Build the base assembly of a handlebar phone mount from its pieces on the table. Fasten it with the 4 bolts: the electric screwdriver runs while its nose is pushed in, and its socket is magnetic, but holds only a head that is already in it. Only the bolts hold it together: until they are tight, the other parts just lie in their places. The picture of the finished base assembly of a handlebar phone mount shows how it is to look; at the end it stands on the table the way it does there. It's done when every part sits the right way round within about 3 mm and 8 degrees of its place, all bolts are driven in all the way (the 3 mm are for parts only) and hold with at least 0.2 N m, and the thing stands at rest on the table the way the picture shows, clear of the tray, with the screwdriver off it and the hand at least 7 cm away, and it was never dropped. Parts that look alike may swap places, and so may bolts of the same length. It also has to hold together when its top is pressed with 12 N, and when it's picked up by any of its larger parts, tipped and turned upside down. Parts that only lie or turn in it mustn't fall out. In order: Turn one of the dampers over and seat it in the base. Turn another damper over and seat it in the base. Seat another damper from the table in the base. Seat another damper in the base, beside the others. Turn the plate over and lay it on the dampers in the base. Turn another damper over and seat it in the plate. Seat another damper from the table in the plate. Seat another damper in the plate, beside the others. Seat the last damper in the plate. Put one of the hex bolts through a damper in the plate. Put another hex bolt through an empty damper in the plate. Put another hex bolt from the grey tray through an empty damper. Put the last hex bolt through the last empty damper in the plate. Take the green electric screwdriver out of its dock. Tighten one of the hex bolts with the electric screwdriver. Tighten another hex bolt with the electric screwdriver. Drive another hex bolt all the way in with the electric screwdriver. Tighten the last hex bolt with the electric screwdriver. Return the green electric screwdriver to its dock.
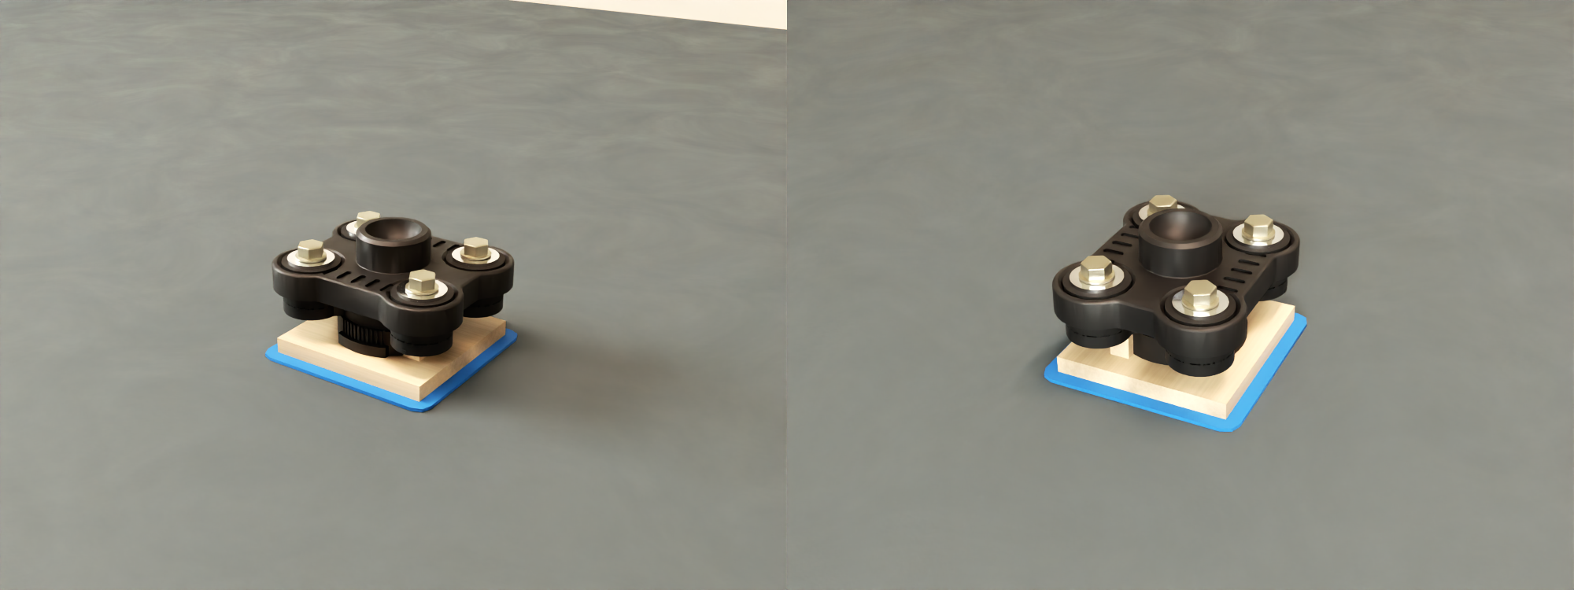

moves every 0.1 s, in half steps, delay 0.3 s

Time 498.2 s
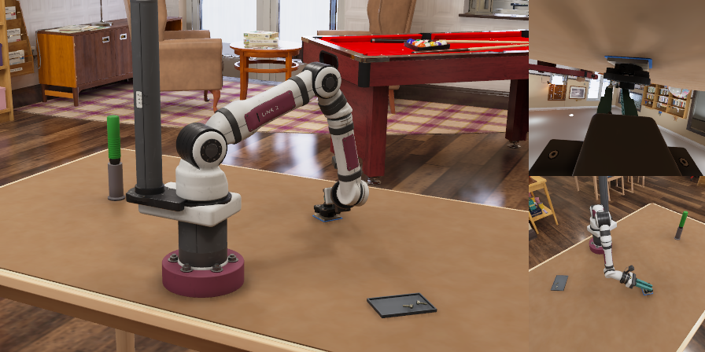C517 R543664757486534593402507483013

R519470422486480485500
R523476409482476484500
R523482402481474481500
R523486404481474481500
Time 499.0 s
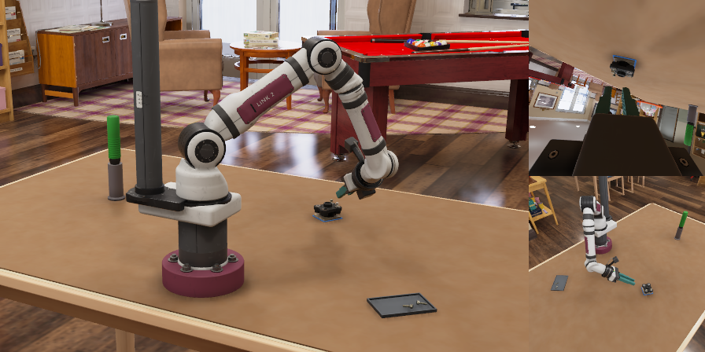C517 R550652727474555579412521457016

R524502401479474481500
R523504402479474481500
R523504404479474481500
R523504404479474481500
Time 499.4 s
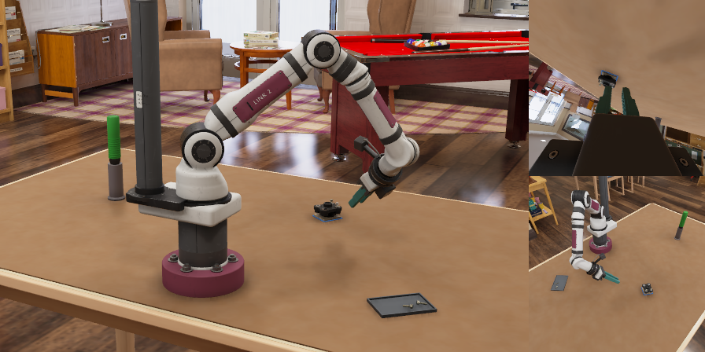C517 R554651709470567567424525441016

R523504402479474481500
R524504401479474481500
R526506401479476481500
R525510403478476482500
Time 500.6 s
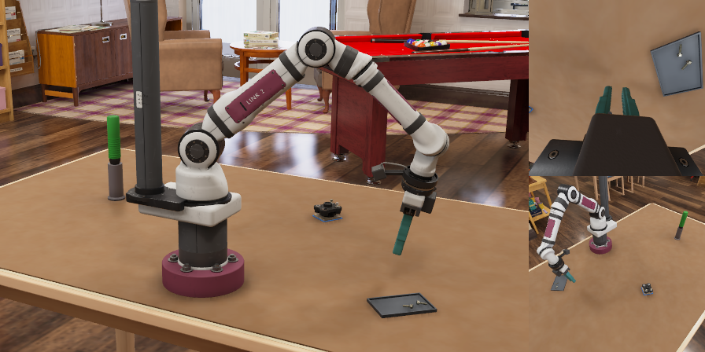C517 R569656648483597518478514404016

R515534440485486487500
R512534458490488491500
R507528473494492494500
R502524486
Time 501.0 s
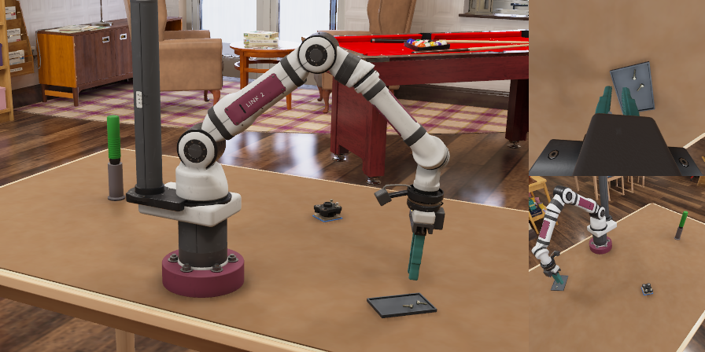C517 R573662630494600504495504400016

R501514496
hold
R500502500498500499500
R500500500
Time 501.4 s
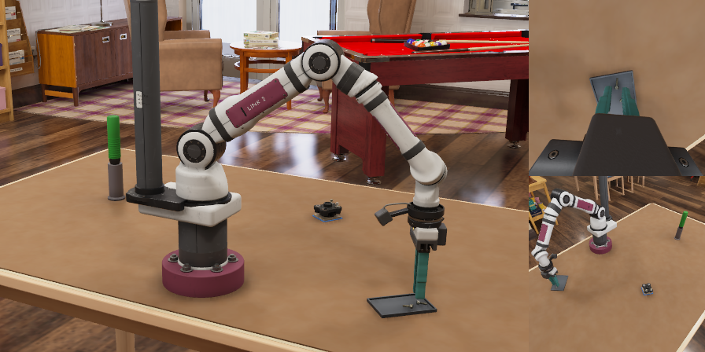C517 R574668624498600499501499400016

hold
hold
hold
hold
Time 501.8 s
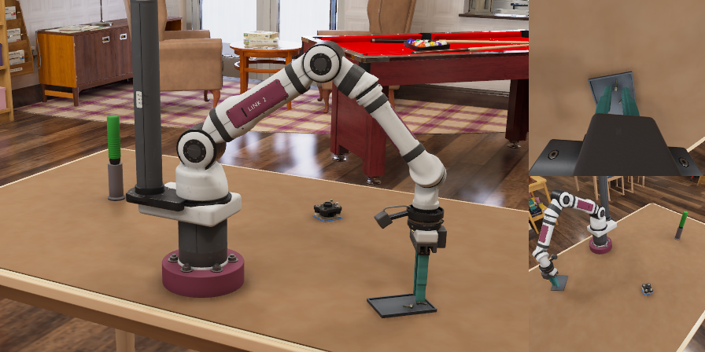C517 R574669624498600498501498400016

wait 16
R500504500
R499512502
R501516504
R501516504
R499514502
hold
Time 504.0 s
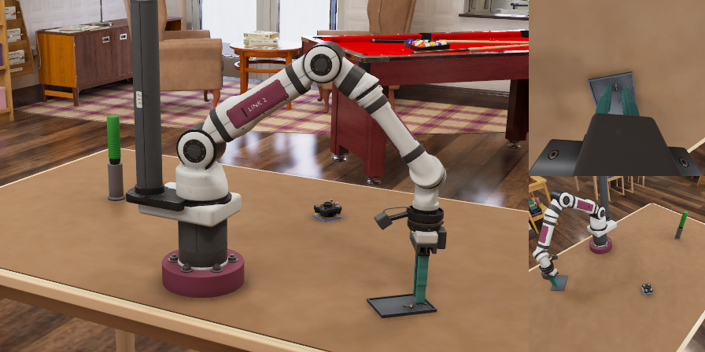C517 R574670624498600498501498400016

hold
hold
hold
hold
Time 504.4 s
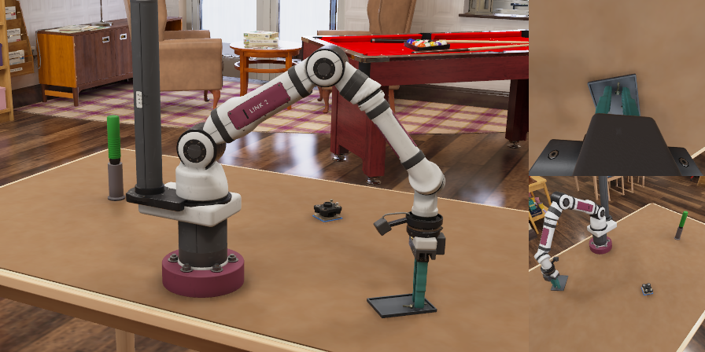C517 R574673625498600498501498400016

hold
hold
R500500500500500500484
hold
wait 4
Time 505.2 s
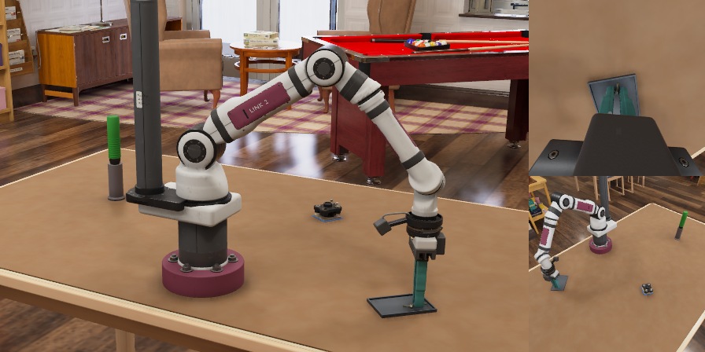C517 R574673625498600498501498400008

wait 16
R500498500
R500486500
R501470503
R494454517504504506500
R486446537507508511500
R480446561511512516500
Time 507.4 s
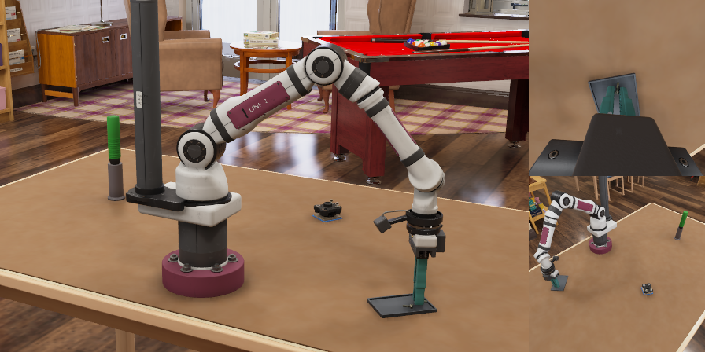C517 R574671625499600498501498400008

R475452578516516522500
R472458586519518527500
R473462590520518528500
R471470594520518528500
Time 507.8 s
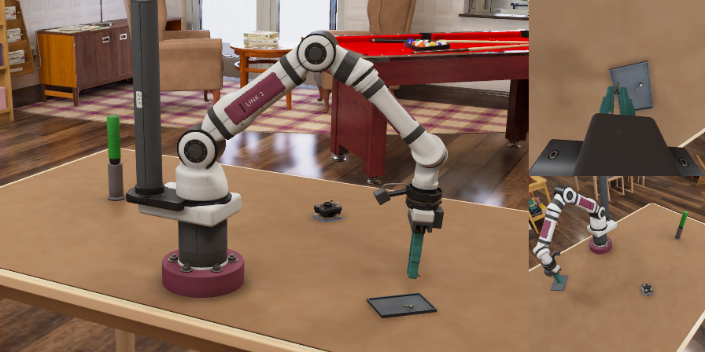C517 R571660634490599504494503400008

R471478596520518528500
R471484596520520528500
R471488596520520528500
R471492596520520528500
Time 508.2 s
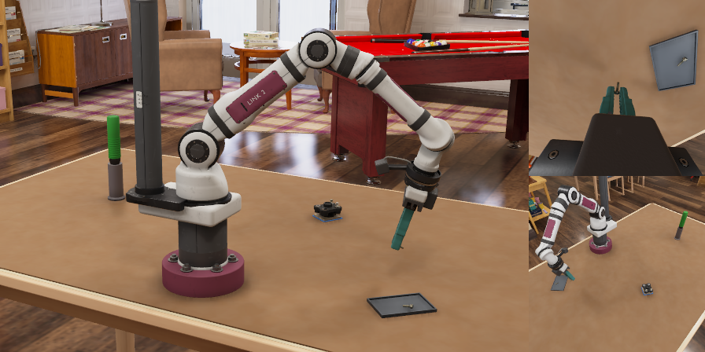C517 R566652653473595519479513403008

R473492594519520527500
R473492594519518527500
R473494594520518528500
R474498592520520528500
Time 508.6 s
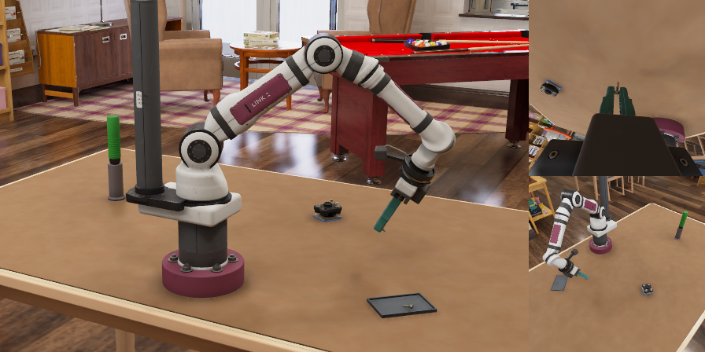C517 R560650672459584535462520410008

R473498590519520525500
R472500592519520525500
R472500592520520528500
R470502593520522528500
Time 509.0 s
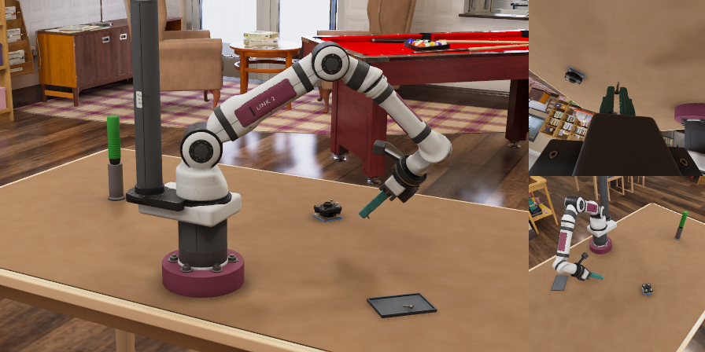C517 R555649692450570551447521418008

R468502593519522525500
R470504593519520525500
R473506594519520527500
R474510592519520527500
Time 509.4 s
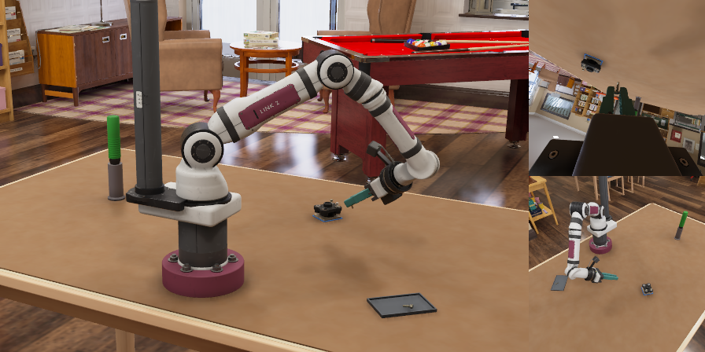C517 R548650711446552567432520430008

R475514591517520526500
R477520583515520524500
R480524573514518521500
R483530558511514516500
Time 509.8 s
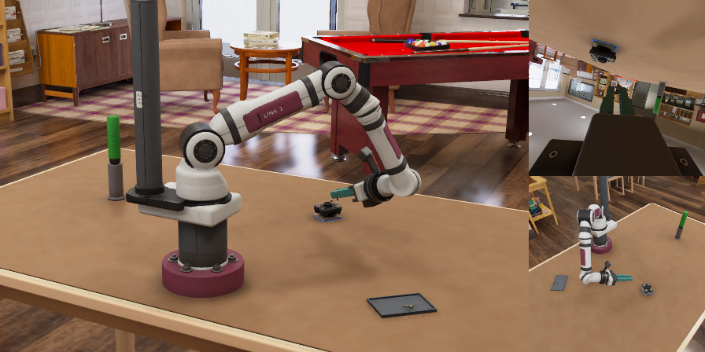C517 R542652731448532579420514442008

R488534542509510511500
R492530525504508506500
R496524511501504503500
R499514504
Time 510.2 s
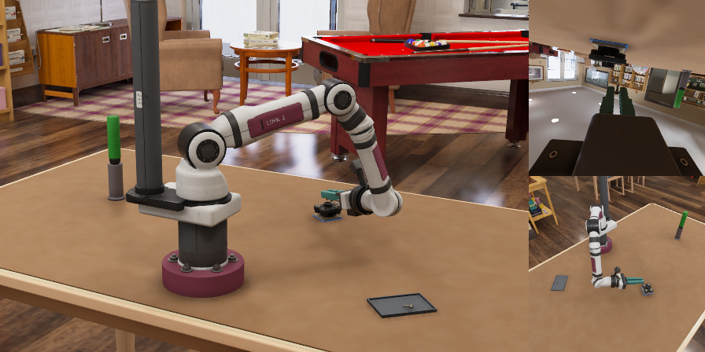C517 R538658745453517586413507451008

hold
hold
hold
hold
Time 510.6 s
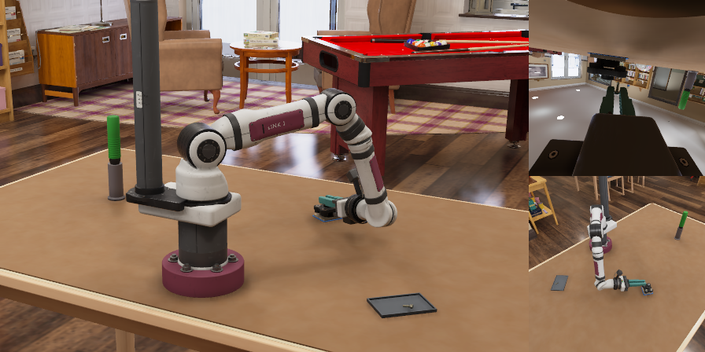C517 R538662747454515588412505453008

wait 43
R500502500
R501504498
R501506498
R500510500
R500512500
R500510500
